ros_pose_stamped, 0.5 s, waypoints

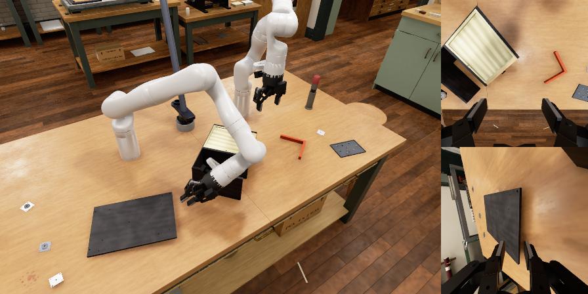R 513 -249 95, -28 -71 -64, 22 60 -77, 32. L 427 171 321, 0 0 -100, 0 100 0, 85. Camera 1112 -519 932, -62 42 -66, 54 84 2
right_pose: {position: {x: 0.5129, y: -0.2486, z: 0.0955}, orientation: {x: -0.163, y: -0.892, z: 0.415, w: 0.079}}
right_gripper: {position: 0.0323}
left_pose: {position: {x: 0.4267, y: 0.1706, z: 0.3206}, orientation: {x: 0.001, y: -1.000, z: 0.001, w: 0.001}}
left_gripper: {position: 0.0854}

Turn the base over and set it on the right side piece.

right_pose: {position: {x: 0.5001, y: -0.2861, z: 0.0486}, orientation: {x: -0.163, y: -0.891, z: 0.415, w: 0.079}}
left_pose: {position: {x: 0.4268, y: 0.1706, z: 0.3206}, orientation: {x: 0.000, y: -1.000, z: 0.001, w: 0.001}}
